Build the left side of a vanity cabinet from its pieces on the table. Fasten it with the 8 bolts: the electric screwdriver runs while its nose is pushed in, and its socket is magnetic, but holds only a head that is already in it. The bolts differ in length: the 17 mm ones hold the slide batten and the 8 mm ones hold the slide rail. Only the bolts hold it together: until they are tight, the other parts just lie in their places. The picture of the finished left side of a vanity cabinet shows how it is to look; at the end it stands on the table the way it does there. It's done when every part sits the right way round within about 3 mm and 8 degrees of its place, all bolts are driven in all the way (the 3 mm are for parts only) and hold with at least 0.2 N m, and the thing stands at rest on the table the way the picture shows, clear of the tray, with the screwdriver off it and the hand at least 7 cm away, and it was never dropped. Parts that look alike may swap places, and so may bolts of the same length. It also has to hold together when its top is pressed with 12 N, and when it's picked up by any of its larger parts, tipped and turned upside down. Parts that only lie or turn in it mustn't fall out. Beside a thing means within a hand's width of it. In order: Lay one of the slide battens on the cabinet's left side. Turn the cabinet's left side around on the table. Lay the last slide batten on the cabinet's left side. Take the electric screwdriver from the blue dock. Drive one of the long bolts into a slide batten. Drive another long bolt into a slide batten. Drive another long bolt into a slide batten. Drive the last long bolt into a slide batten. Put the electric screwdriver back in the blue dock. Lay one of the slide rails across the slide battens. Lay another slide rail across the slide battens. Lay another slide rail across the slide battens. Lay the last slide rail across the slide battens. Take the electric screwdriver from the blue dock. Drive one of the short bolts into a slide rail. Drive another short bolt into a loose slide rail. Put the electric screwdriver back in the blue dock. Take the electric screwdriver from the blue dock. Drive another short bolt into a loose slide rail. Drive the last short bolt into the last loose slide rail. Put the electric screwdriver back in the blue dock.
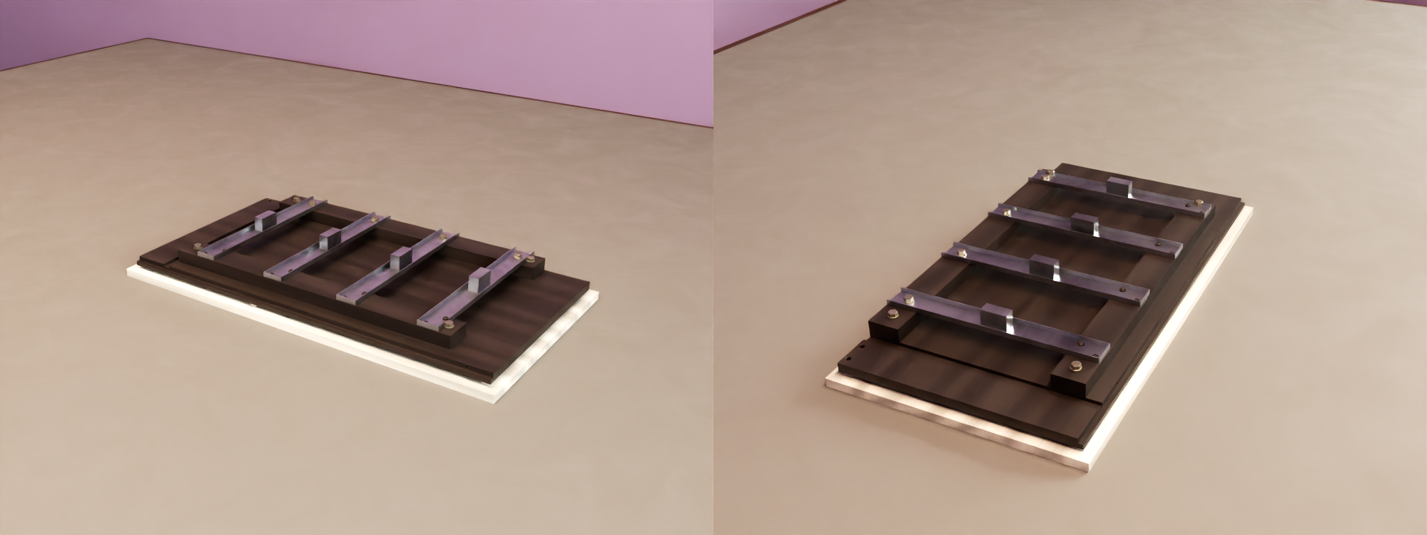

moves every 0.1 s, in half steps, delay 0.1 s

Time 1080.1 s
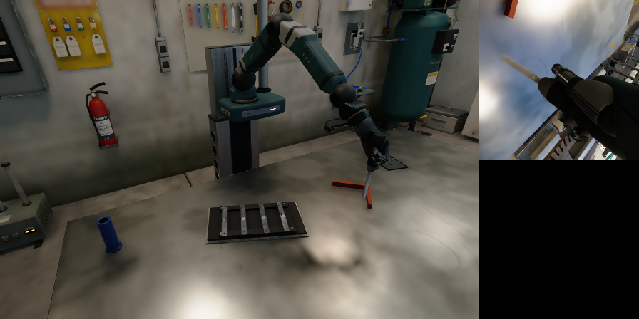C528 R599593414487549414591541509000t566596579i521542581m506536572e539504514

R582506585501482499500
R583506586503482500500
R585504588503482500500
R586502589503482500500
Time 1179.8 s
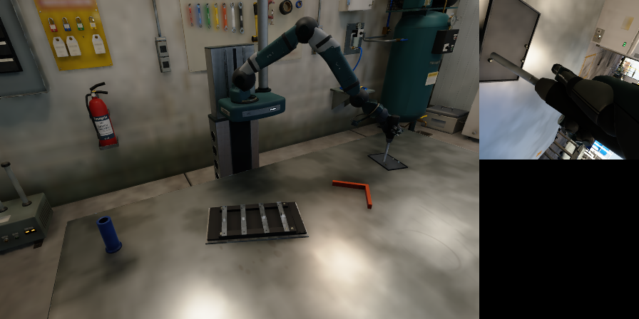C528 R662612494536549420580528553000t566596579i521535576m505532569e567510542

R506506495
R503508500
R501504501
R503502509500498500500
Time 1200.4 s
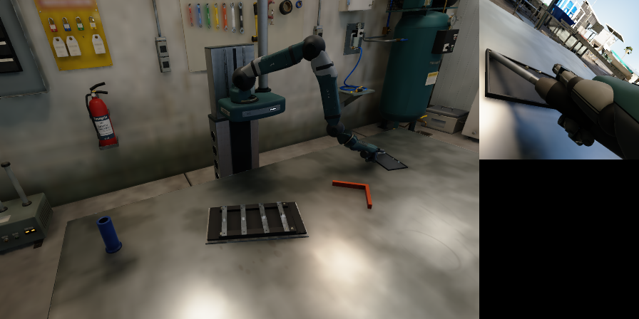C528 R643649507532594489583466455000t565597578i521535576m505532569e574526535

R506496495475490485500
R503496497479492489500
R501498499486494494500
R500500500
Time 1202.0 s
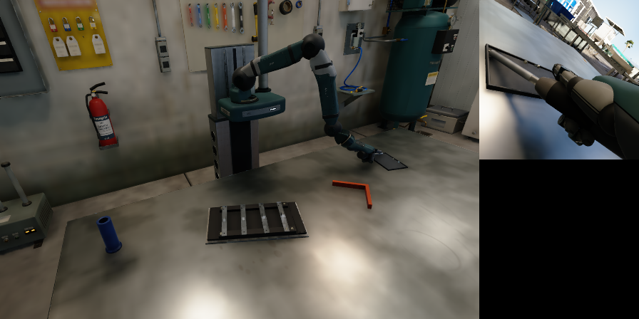C528 R637650509522597500581481445000t565597578i521535576m505532569e572522535

R483500511525514524500
R486498508519512520500
R493498504
hold
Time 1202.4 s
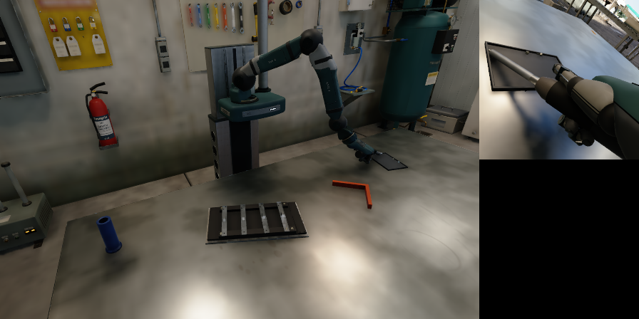C528 R635650511513599511579496438000t565597578i521535576m505532569e571519536

hold
hold
hold
hold
hold
hold
hold
hold
hold
hold
hold
R497500497
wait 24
R500496497497496503500
R505482487487488504500
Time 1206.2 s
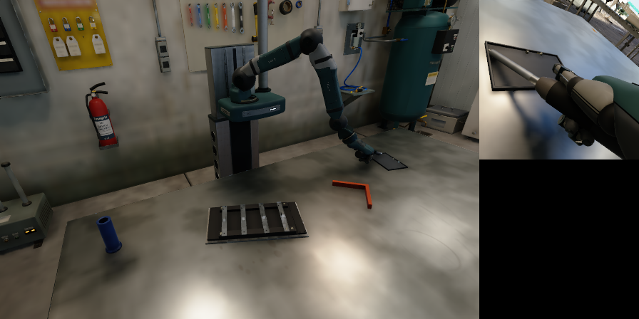C528 R635649511513599510580496440000t565597578i521535576m505532569e571519536

R514466476477476505500
R527446470467466509500
R539430472460458510500
R546420476456454508500
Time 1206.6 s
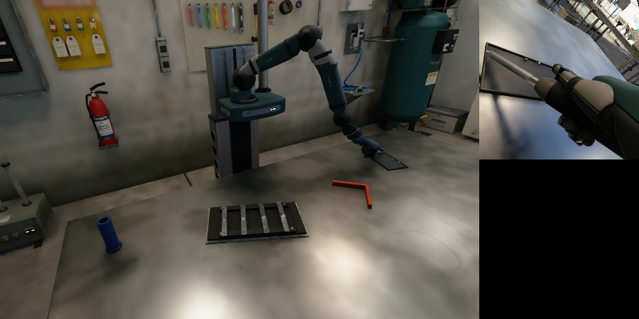C528 R641638504507599488593489465000t566596579i521535576m505532569e568514537

R549416479456454508500
R553412483456454508500
R549416482457456507500
R524432461464470506500
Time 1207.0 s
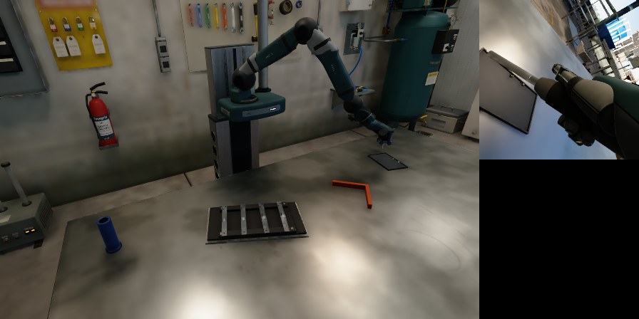C528 R651621498510591461599489499000t566596579i521535576m505532569e565508540

R498452436473484506500
R472472420481498504500
R456484415487504504500
R449492416490508504500
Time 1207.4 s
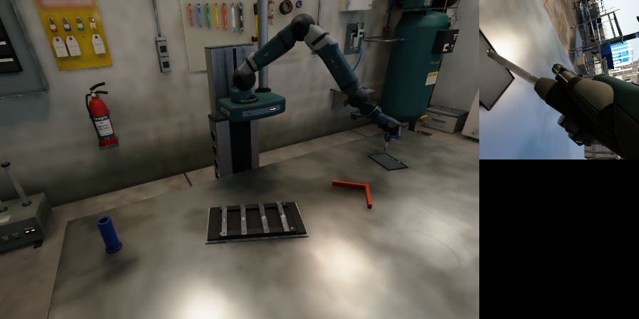C528 R646615484508586450600492503000t566596579i521535576m505532569e561505536

R445492417491508503500
R443490419491510503500
R442486420491508503500
R442486423490508504500
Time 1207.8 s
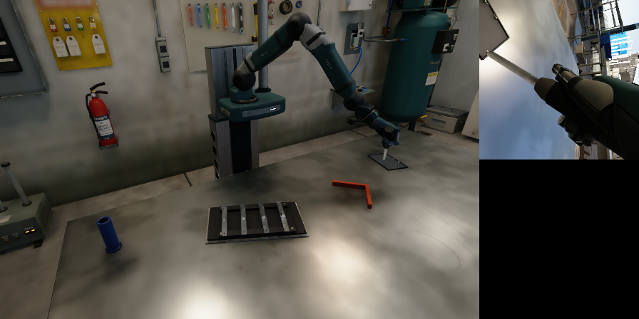C528 R634613467503583444600495497000t566596579i521535576m505532569e556504529

R439488423491508505500
R438488424491508505500
R435488424491508505500
R429486427491510505500
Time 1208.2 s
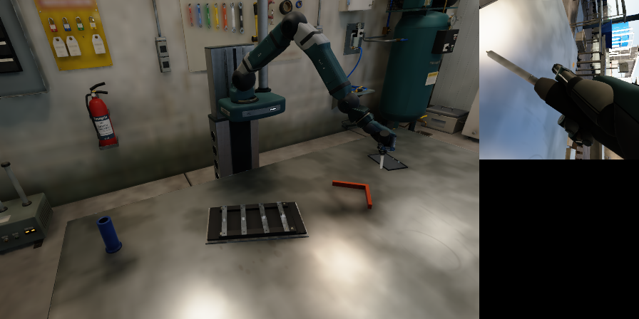C528 R621611451496579438600498492000t566596579i521535576m505532569e550504524

R423484427491510505500
R420486432491508505500
R420490438493508507500
R420490441493508507500
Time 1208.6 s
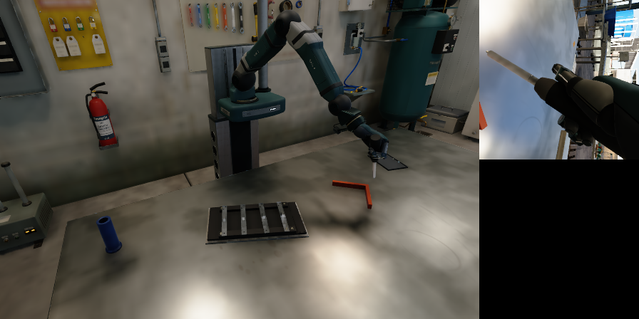C528 R603608435488574434599502484000t566596579i521535576m505532569e543502519

R419488442493508507500
R416486445491508508500
R414486446491508508500
R414486449493510507500
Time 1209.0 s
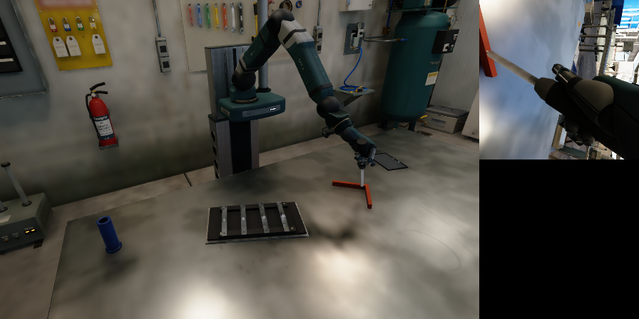C528 R585606424480568430597507478000t566596579i521535576m505532569e537501516

R413488450494510508500
R411488454494508508500
R407486458493508510500
R406486464494508508500
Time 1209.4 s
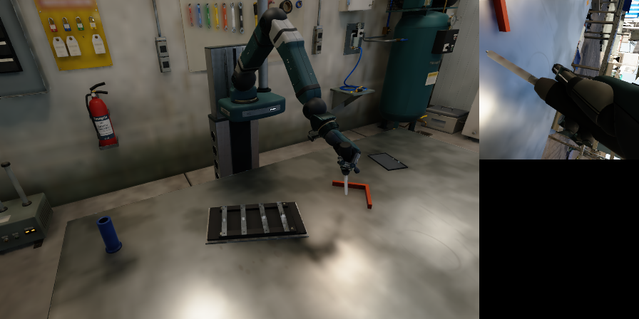C528 R569604415472564428596511473000t566596579i521535576m505532569e529500513

R408486468494508508500
R408488474494508508500
R407490477495508510500
R406490478495508510500
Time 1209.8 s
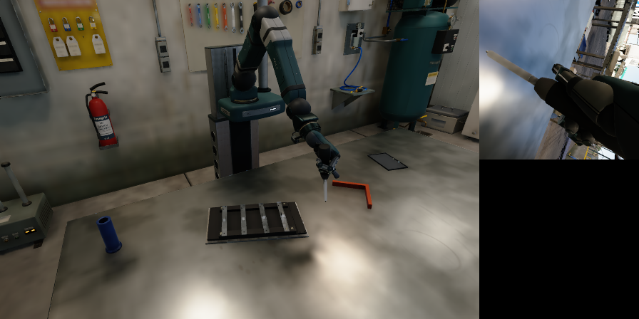C528 R548601409463558427592517466000t566596579i521535576m505532569e522498512

R406490481495510510500
R403490484495510510500
R403490487495510510500
R404492488495508510500
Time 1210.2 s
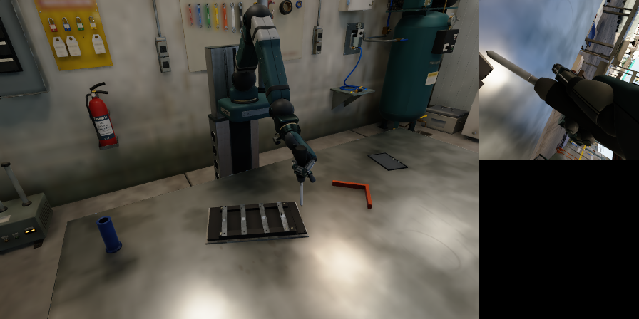C528 R530599406455553428589521460000t566596579i521535576m505532569e515497511

R405492492497508511500
R405496495497508511500
R414502498497508508500
R443518498498506507500
